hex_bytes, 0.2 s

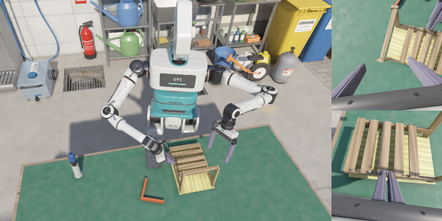R 99 1321 879, 56 82 10, 17 0 -99, 6. L 325 1115 803, -13 95 -28, -58 16 80, 116. Base. Camera 1395, 3 71 71, 100 -4 0

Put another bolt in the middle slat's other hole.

7E57F67F7800800800FFC800800800800800800186800800800
